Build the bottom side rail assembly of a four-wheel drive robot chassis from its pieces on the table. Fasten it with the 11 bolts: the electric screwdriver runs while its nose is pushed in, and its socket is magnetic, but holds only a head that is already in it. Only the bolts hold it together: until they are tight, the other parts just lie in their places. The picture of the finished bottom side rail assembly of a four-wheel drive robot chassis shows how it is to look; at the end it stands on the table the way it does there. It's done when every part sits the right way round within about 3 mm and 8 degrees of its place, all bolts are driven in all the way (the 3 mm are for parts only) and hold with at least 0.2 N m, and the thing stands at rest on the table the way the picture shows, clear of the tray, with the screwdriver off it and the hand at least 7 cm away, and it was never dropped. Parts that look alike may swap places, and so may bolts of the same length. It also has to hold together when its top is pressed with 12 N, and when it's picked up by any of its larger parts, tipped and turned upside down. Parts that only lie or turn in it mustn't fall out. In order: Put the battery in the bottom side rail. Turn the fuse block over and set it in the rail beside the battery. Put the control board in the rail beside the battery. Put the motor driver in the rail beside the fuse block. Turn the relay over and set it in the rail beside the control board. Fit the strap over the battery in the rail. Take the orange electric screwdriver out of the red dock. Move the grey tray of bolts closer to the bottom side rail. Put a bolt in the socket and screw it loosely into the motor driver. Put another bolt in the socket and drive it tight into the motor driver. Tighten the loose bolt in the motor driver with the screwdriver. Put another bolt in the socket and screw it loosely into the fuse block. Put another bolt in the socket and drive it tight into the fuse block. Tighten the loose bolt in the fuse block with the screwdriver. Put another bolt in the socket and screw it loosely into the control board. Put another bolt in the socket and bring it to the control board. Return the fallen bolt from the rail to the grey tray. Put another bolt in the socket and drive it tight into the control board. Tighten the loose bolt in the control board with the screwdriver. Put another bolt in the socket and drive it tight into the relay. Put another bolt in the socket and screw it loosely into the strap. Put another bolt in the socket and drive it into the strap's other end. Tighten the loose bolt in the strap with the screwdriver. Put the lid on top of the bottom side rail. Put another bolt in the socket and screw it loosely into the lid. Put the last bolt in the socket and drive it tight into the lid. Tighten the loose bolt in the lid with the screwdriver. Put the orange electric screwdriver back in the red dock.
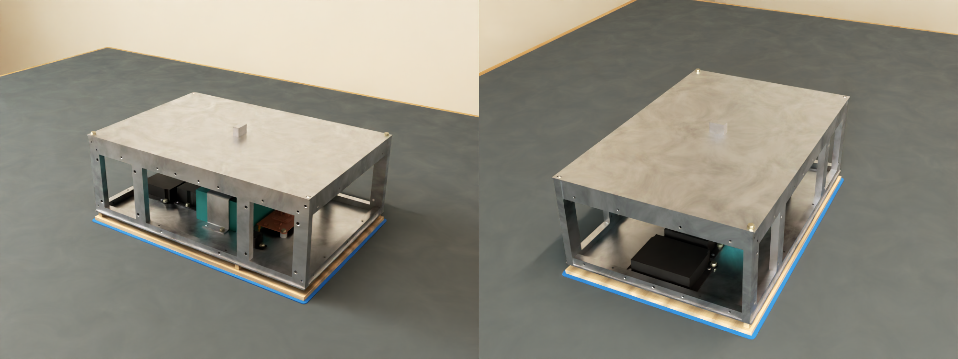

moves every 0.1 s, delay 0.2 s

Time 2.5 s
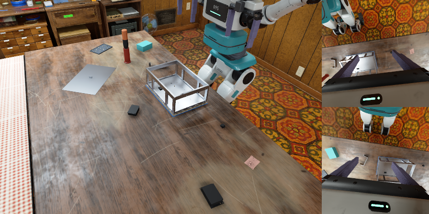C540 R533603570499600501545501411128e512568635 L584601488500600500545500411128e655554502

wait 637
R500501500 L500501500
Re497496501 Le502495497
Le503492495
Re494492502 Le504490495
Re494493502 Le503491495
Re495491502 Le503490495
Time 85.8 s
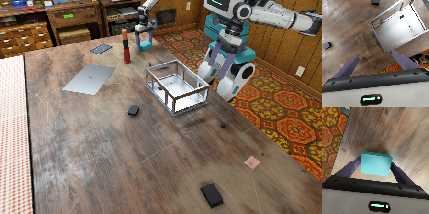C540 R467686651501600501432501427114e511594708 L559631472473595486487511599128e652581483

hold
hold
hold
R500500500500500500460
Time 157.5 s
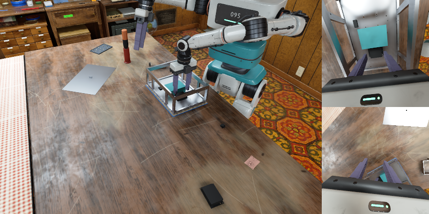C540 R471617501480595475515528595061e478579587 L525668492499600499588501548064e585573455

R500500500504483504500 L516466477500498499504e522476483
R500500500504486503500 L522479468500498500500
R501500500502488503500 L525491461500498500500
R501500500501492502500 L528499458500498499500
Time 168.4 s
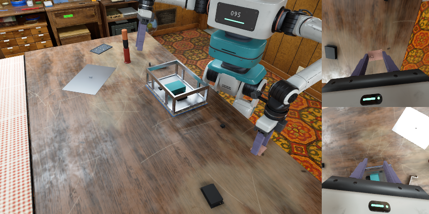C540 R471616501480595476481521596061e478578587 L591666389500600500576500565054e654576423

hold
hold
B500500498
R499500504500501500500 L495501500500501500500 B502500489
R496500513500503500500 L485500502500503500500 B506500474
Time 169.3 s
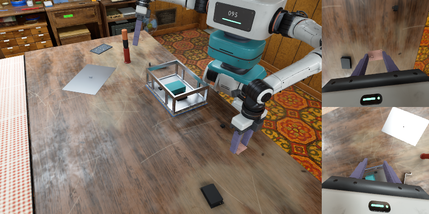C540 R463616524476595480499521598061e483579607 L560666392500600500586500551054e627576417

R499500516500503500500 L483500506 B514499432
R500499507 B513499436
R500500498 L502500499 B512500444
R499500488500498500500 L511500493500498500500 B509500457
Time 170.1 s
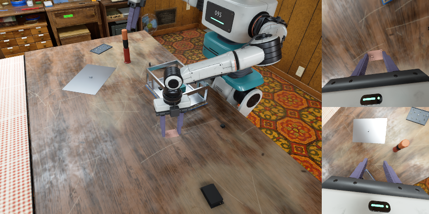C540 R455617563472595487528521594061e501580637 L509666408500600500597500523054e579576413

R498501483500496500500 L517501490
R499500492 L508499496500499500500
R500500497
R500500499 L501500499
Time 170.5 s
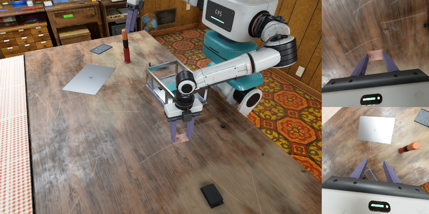C540 R454616553473595486521520596061e495578629 L518666402500600500596500529054e589575408

hold
hold
hold
hold
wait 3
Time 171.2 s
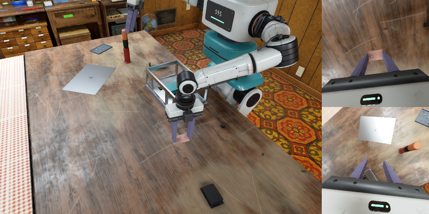C540 R454616553473595486521521596061e495578629 L518666402500600500596500529054e589575408

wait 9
R500501500500501500500 L500496500
R500503500499503500500 L500491500
R500506500498506499500 L500482503
R500510501498509498500 L501474508
R500514501497512498500 L499477521500499500500
R501517500495516498500 L497488536500498500500
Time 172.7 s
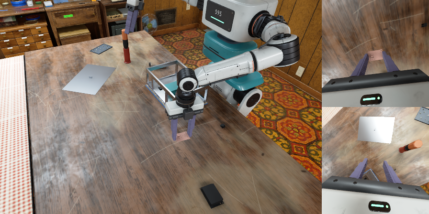C540 R454618553472595485526522594061e495579629 L518662402500600500596500529054e590573408

R501518499494518498500 L495497546500497500500
R500519499495518498500 L495500549e488491506
R500517500496516498500 L496500549501498499500
R500514500496513498500 L496498549501497499500
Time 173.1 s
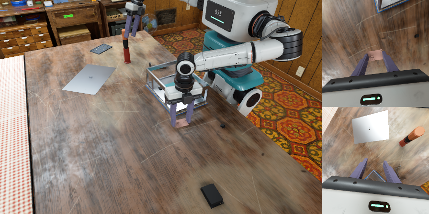C540 R454625553472595486547527584061e496582630 L517655416499600499595501532054e590569409

R500509500497509499500 L496497550500497500500
R500506500498505499500 L496497549500498500500
L496498548501498500500e480491513
R500501500500501500500 L497499547501497500500
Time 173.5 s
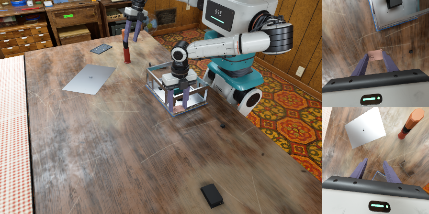C540 R454631553471595486564530571061e496584631 L515655440500600499593501536054e581565414

L497499547
L496499548501498500500
L496500549501497500500
L497501550500497500500
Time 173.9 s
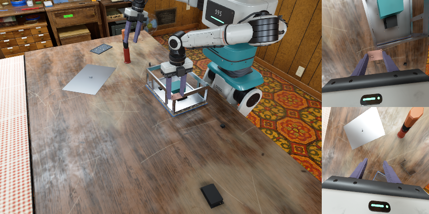C540 R454632553472595486565530570061e496584631 L514654458500600499592500539054e574562419

L497500550500498500500e474493527
L496499548501498500500
L495499548501498500500
L496500549500498500500
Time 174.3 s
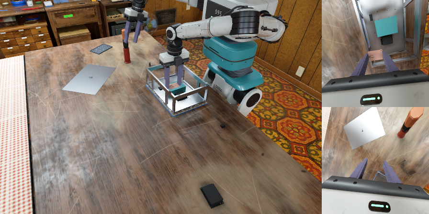C540 R454632553472595486565530570061e496584631 L512654482500600499590500543054e559560433

L496499549500497500500
L496498548501497501500
L496503544501498501500
L497510540e484504533
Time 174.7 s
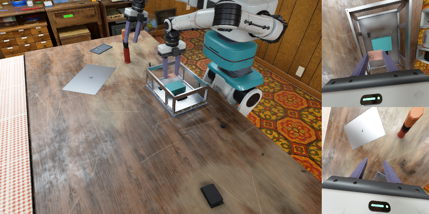C540 R454632553472595486565530570061e496584631 L511654501501600499589500546054e551560444

R500500500 L498519530500499500500
L500526517
L501531507
L501533502
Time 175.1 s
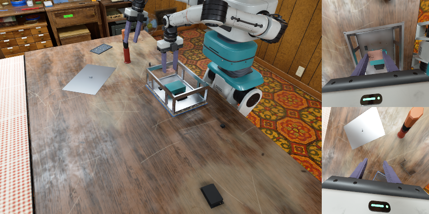C540 R454632553472595486565530570061e496584631 L509658518500600499588500548054e544562458

L501532500
L501531500
L501524500
L500516500
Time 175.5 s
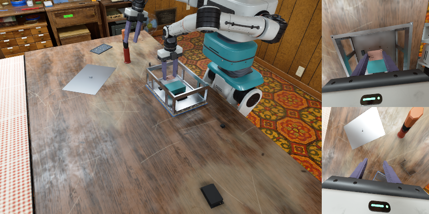C540 R454632553472595486565530570061e496584631 L510672520500600499588500548054e541570461

L499508500
L500503500
hold
hold
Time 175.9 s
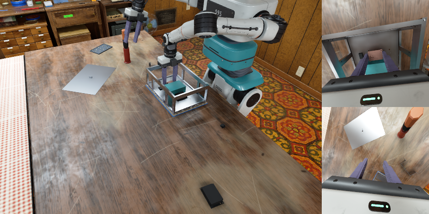C540 R454632553472595486565530570061e496584631 L510680520500600499588500548054e540574462

hold
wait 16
L500502500501499500500
L499505501501500501500
L499507500501500501500
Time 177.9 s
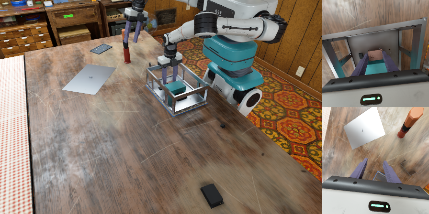C540 R454632553472595486565530570061e496584631 L510680520500600499588500548054e540574462

L500506500
L500504500
L500503500
L500503500
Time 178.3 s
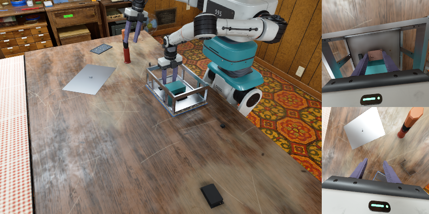C540 R454632553472595486565530570061e496584631 L510682520499600500587500549054e540576462

hold
hold
hold
hold
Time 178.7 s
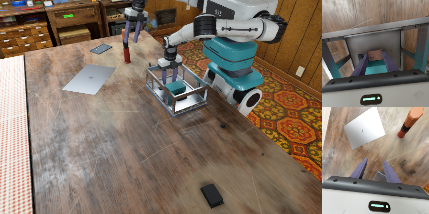C540 R454632553472595486565530570061e496584631 L510683520499600500587500549054e540577462

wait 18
L500500500500500500496
L500500500500500500509
L500500500500500500514
hold
L500500500500500500511
hold
hold
hold
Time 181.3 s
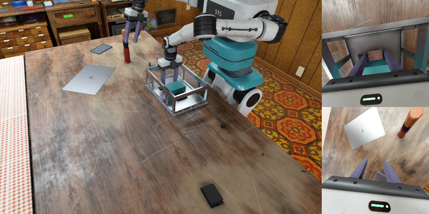C540 R454632553472595486565530570061e496584631 L510683520499600500587500549068e540577462

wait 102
L500499500
L500494500
L500487500
L501476500
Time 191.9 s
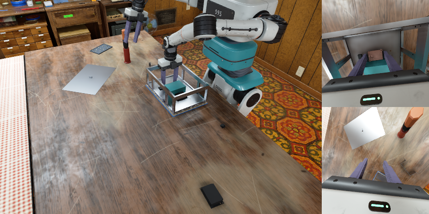C540 R454632553472595486565530570061e496584631 L510683520499600500587500549065e540576462

L501466499
L500458499500499500500
L500454496501496500505e510472491
L503457485500487499500
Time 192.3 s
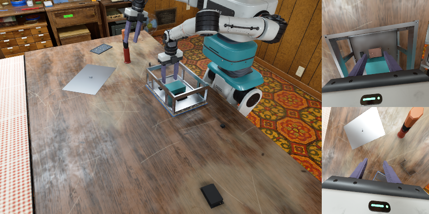C540 R454632553472595486565530570061e496584631 L510673520499600500587501549065e541570460

L507464473500478499503
L508478464500471499500
L508490459500467499500
L509498456500466499500
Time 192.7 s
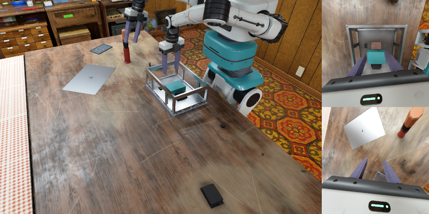C540 R454632553472595486565530570061e496584631 L512653511499600501573500568070e550556449

L509500456500466499504
L508500456500466499500e524490476
L508500456500466499505
L509501456500466499500
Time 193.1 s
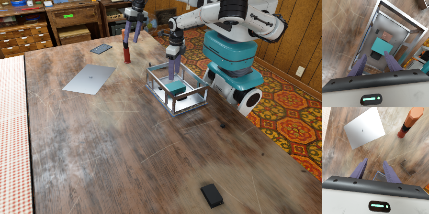C540 R454632553472595486565530570061e496584631 L515652495499600501536499593068e557553439

L509502456499466499500
L509502456499466500500e525501477
L509503456499467500503e526509474
L509503456500467499500e527516473
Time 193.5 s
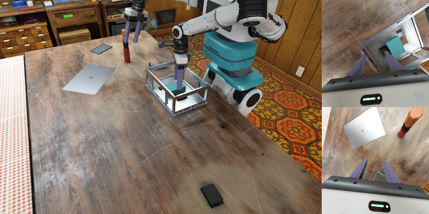C540 R454632553472595486565530570061e496584631 L519653475500600501485499599073e568550429

L509504457500466499500e527521474
L508503457499466499500e528522475
L508502456499466499503
L509503456500466499500e527518483
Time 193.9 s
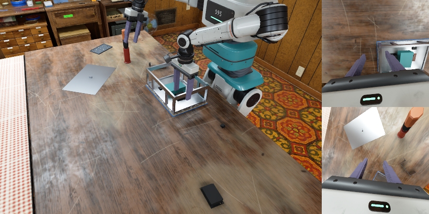C540 R454632553472595486565530570061e496584631 L523654456500600501438499578076e581557417

L509505457500466500500
L509507457499466500500e524517488
L508506458499466499503
L509507458500466499500
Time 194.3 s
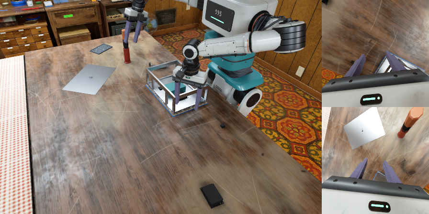C540 R454632553472595486565530570061e496584631 L527656437500600501407500537079e593565409

L509507457499466500500
L508507457499467500500e516514494
L508507458500467500500
L509508457500466499500
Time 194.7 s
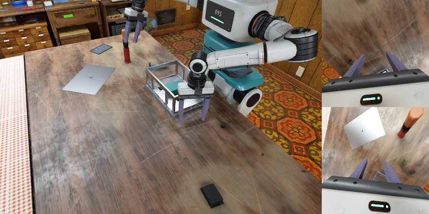C540 R454632553472595486565530570061e496584631 L531659416500600501402500480082e603572405

L510508456499466499505
L510509457499466500500
L509509459499466500500
L508510459499466500497
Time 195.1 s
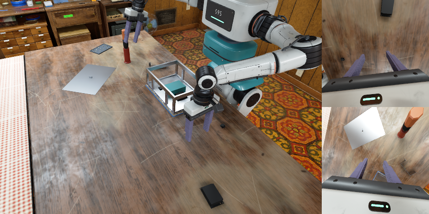C540 R454632553472595486565530570061e496584631 L535662397501600501425501434082e607575404

L507511458499467500500
L508511457499467500500
L508510456499466500500
L508510456499466500500
